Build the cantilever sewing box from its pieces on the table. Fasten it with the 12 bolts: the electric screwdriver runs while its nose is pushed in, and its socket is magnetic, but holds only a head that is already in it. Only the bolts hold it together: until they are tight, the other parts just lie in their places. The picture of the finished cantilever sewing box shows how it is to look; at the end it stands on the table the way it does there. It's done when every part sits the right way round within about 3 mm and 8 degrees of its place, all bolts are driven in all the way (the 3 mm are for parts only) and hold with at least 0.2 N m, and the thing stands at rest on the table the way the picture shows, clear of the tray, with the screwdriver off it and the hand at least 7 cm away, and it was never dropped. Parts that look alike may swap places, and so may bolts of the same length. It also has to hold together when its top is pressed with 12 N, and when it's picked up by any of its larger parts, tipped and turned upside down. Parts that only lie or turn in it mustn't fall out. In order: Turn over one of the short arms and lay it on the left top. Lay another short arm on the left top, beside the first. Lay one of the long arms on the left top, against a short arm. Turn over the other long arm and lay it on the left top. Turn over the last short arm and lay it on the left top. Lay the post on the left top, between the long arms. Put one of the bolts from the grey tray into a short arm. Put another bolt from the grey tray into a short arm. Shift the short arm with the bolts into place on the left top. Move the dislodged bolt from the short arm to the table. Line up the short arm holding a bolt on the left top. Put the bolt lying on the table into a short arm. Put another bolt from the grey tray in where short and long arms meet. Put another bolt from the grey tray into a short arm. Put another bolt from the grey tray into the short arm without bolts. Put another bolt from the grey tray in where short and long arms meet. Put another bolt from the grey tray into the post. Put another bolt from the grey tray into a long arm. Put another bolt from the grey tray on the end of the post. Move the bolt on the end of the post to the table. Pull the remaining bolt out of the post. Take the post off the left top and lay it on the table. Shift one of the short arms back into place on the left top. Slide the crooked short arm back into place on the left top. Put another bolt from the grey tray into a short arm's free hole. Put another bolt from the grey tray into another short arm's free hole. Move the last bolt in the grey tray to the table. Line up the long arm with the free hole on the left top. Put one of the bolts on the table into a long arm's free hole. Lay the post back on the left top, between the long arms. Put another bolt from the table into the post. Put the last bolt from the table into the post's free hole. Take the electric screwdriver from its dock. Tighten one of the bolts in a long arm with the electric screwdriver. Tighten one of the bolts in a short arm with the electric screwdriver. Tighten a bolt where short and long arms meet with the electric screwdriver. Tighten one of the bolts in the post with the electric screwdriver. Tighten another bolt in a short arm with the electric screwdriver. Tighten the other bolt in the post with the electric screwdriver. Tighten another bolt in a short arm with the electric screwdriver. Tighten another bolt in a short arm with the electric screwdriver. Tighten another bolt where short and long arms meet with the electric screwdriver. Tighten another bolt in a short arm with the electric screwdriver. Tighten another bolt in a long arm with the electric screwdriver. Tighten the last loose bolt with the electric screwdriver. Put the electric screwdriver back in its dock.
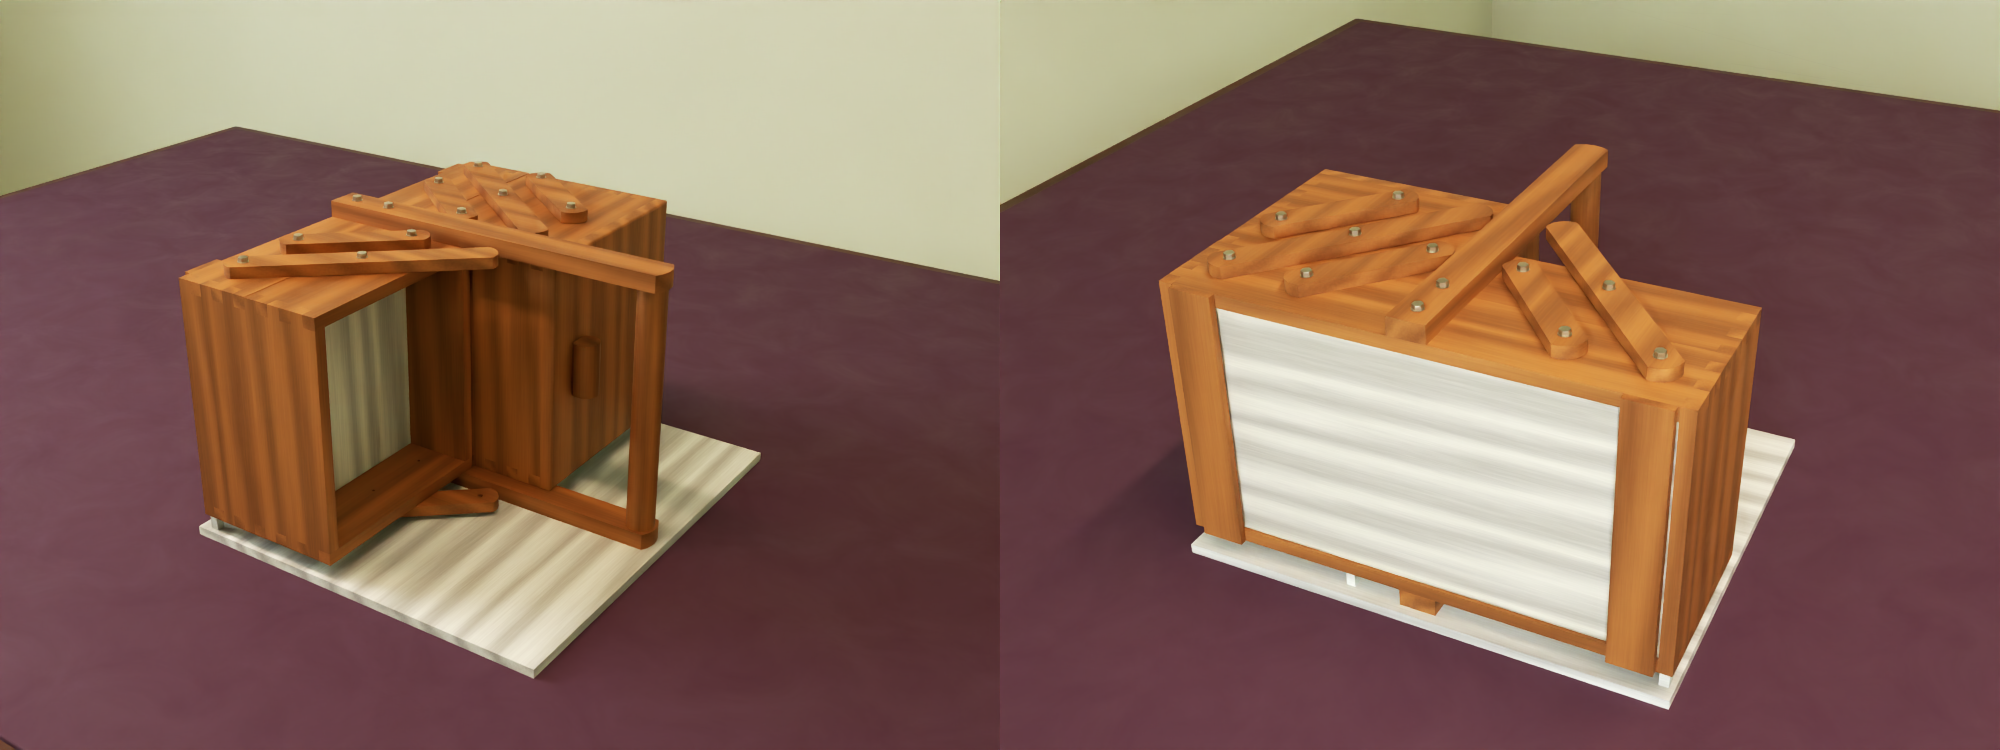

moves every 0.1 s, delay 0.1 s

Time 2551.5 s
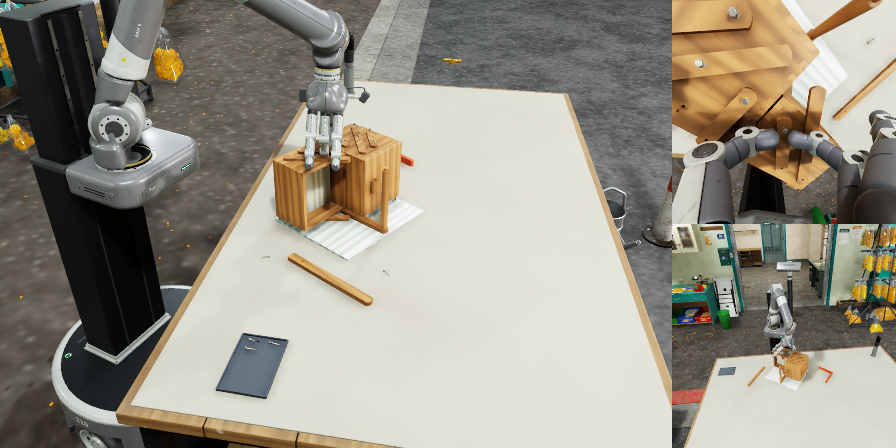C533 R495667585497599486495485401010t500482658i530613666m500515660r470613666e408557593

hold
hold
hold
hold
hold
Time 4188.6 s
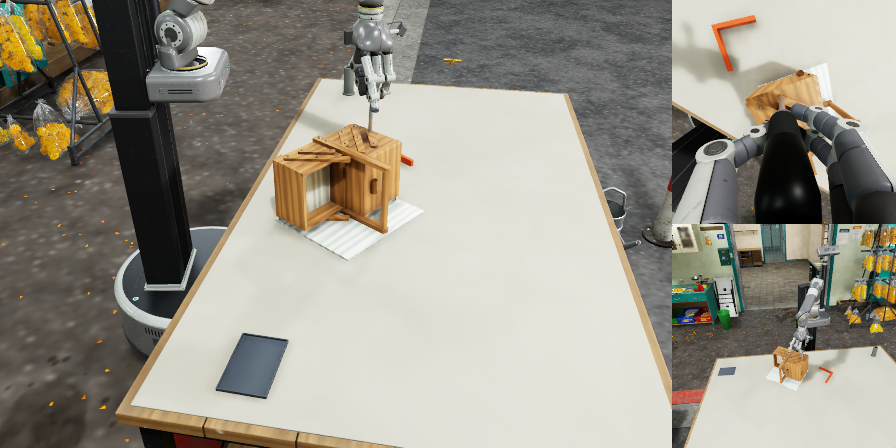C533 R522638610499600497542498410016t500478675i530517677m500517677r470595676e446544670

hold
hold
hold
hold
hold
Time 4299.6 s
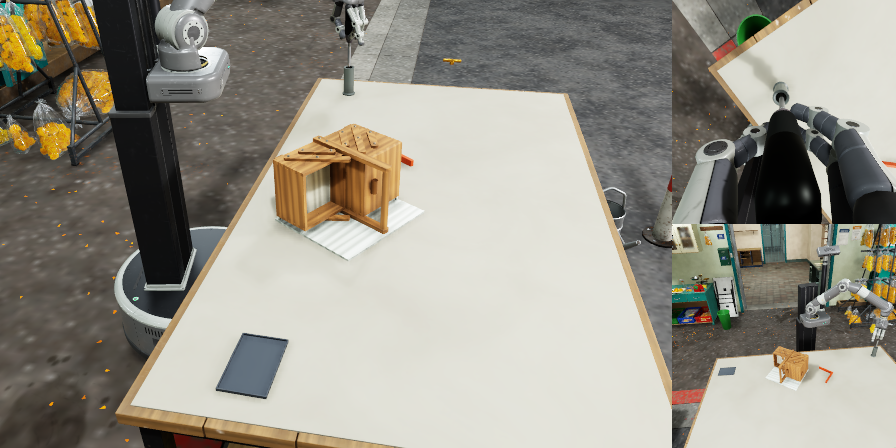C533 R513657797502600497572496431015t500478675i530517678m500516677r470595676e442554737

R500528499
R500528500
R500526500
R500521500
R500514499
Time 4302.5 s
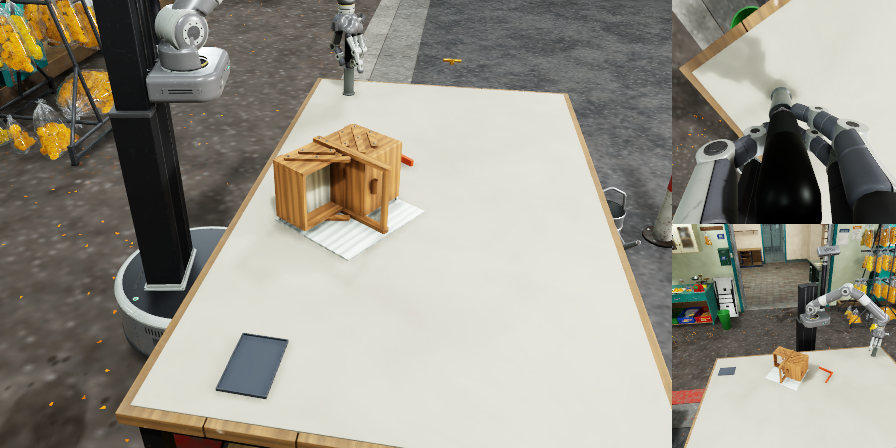C533 R513681798502600497572496431015t500478675i530517678m500516677r470595676e448563742

R500503499i500482492
R500504499
R500504499501500500500
R500499500500500500500
hold
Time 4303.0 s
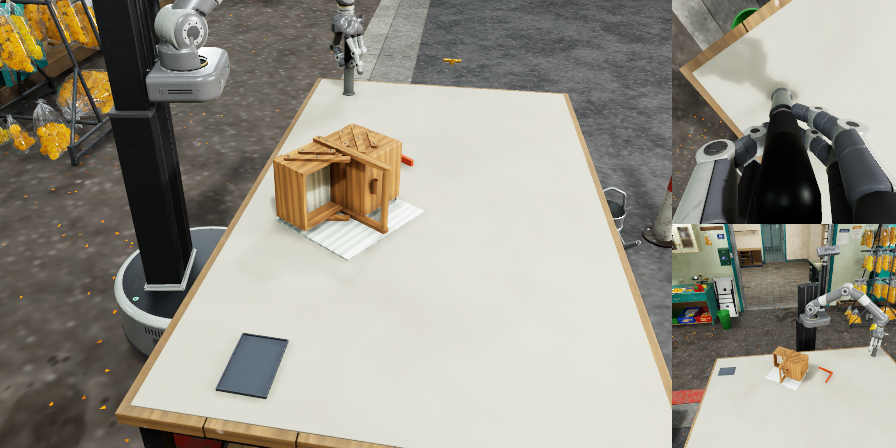C533 R513682798503600498572497431015t500478675i530517678m500516676r470595676e448563742

hold
hold
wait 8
R500500500t500513495i500489496m500492497
Rt500502499i500498499m500499499
Rt500499500i500501500m500501500
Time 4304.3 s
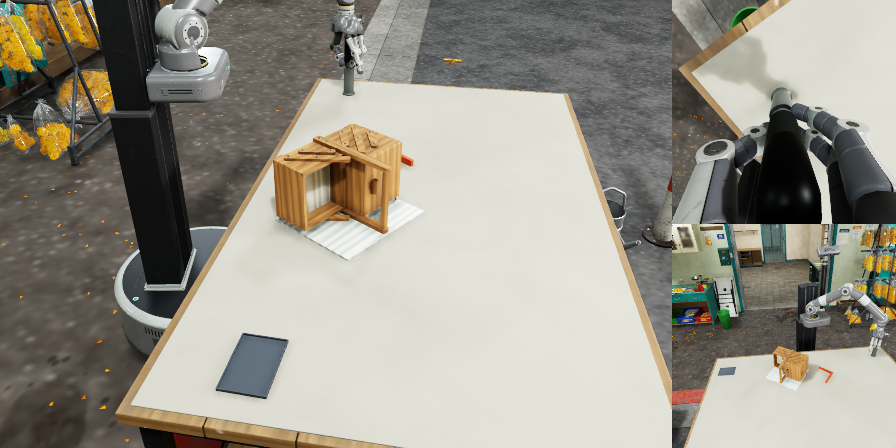C533 R513682798502600497572496431016t500478675i530517678m500516677r470595676e448563742

Rt500498500i500502500m500502500
Rt500497500i500503500m500503500
Rt500494500i500508500m500508500r500505497
Rt500483500i500519499m500519500r500517491
Rt500478500i500522500m500521501r500520489
Rt500485500i500516500r500519488
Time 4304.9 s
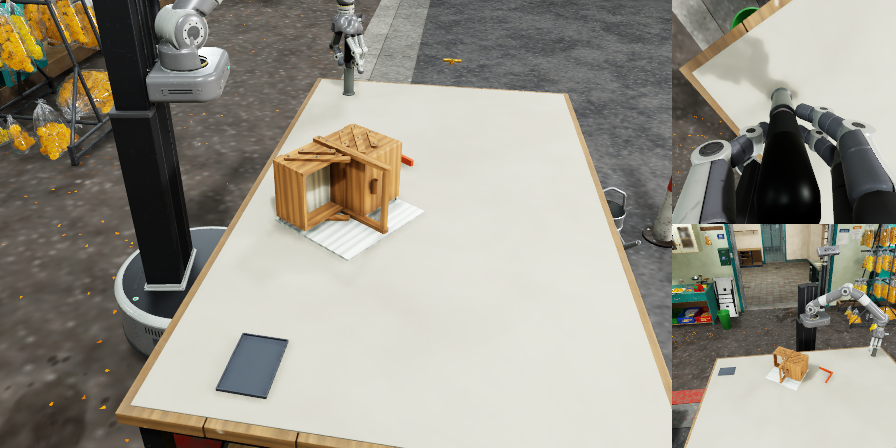C533 R513682798503600497572496431032t500470675i530526678m500525677r470600674e448563742

Rt500493500r500512491
Ri500502500r500509492
Rr500509492
Rr500509492
Rr500505496
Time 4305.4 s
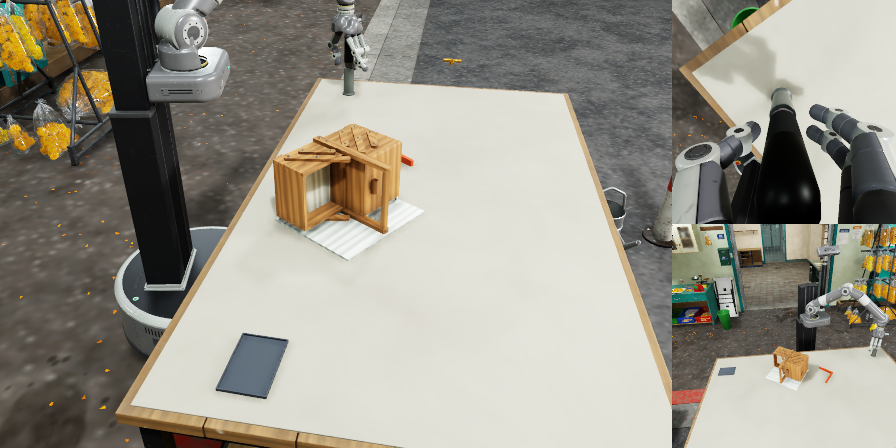C533 R513682798503600497572496431062t500456675i530542678m500541678r470620662e448563742

R500498500r500505496
R500493500
R500485500r500502498
R500475501
R500467501
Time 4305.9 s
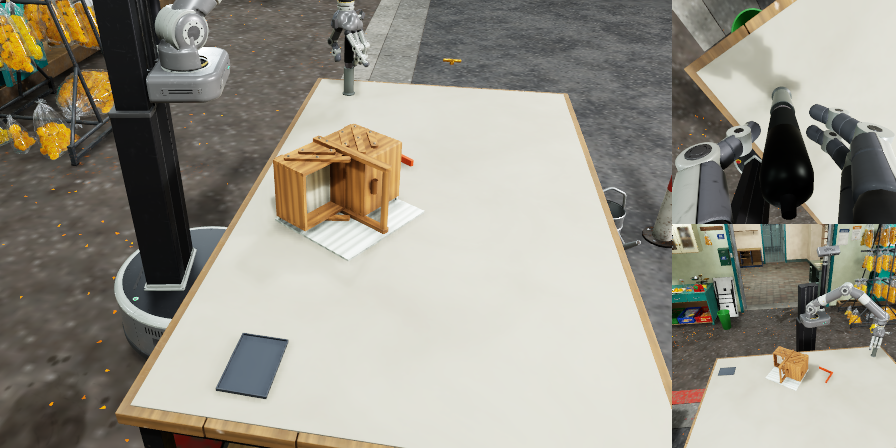C533 R513677798503600497572496431062t500456675i530542678m500541678r470623658e447561742

R500461500
R500457499
R500456498
R501456499500500501500
R500457499
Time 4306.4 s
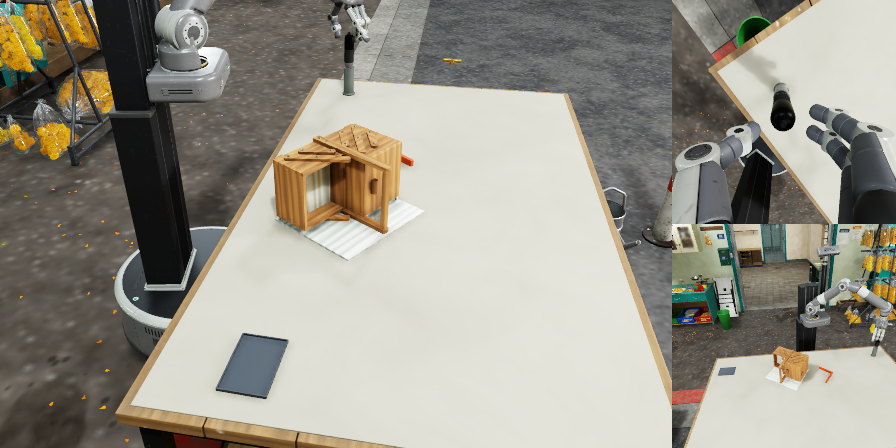C533 R513654798503600498572496431062t500456675i530542678m500541678r470623659e441554737

R500459499501500501500
R500464500
R501470500501500501500
R501480500501500502500
R500488500
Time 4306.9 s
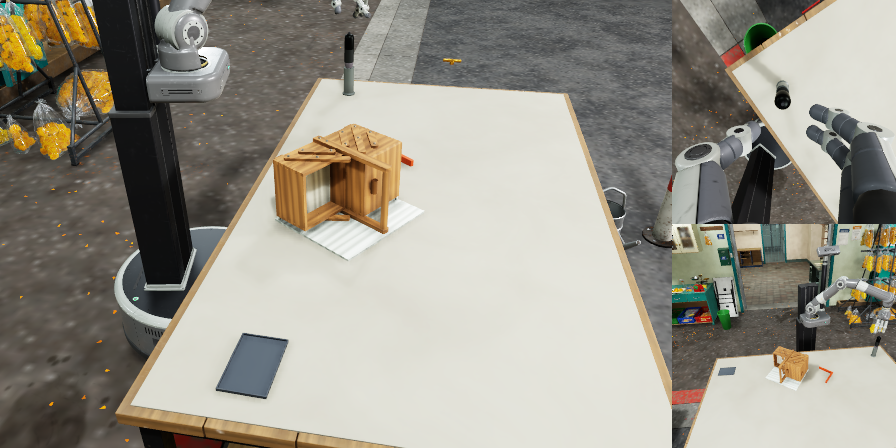C533 R513634798501600500572499431062t500456675i530542678m500541678r470623659e438549734

R500494500
hold
hold
hold
hold
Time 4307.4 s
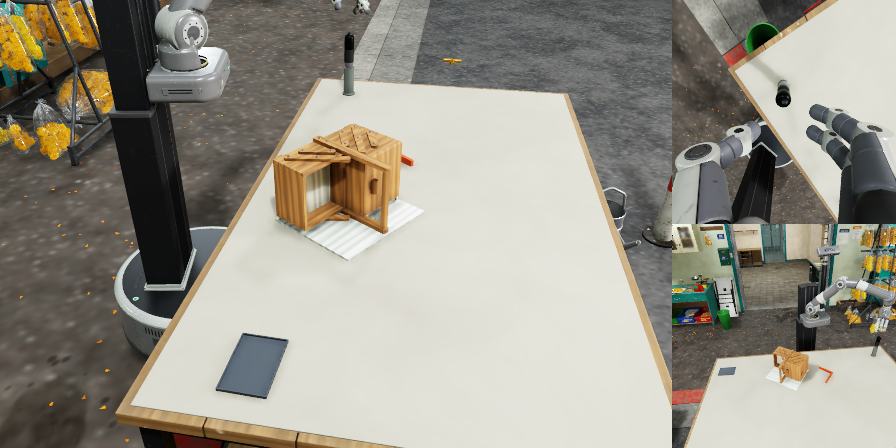C533 R513632798500600500572500431062t500456675i530542678m500541678r470623659e439549733

hold
hold
hold
hold
hold
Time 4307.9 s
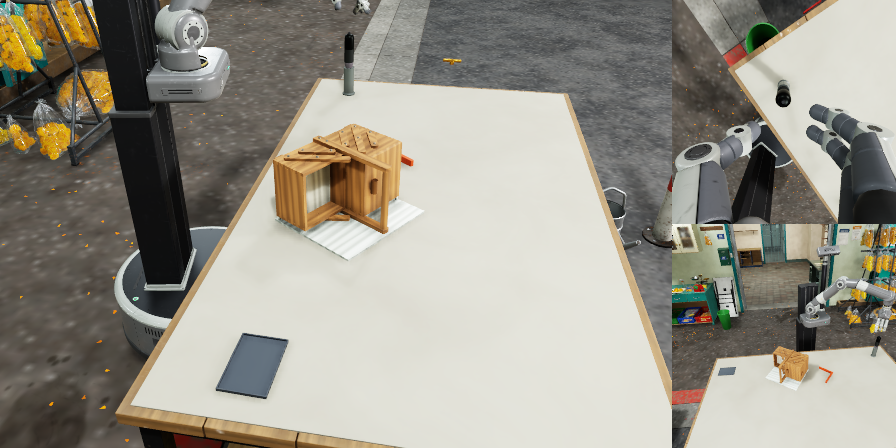C533 R513632798500600500572500431062t500456675i530542678m500541678r470623659e439549733

done
